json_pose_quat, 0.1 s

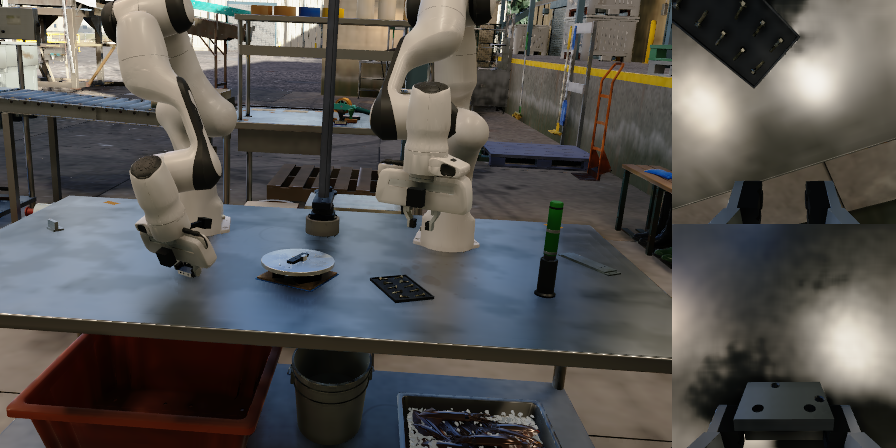R 434 -281 780, -34 20 -92, 50 87 0, 43. L 540 249 950, 0 0 -100, 40 92 0, 25. Camera 1883 150 1309, -96 -6 -27, -7 100 4
{"right": {"position": [0.434, -0.281, 0.780], "rotation": [0.196, -0.253, -0.946, -0.053], "gripper": 0.043}, "left": {"position": [0.540, 0.249, 0.950], "rotation": [0.001, -0.206, -0.979, 0.000], "gripper": 0.025}}

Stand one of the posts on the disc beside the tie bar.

{"right": {"position": [0.439, -0.277, 0.798], "gripper": 0.033}, "left": {"position": [0.539, 0.249, 0.950]}}
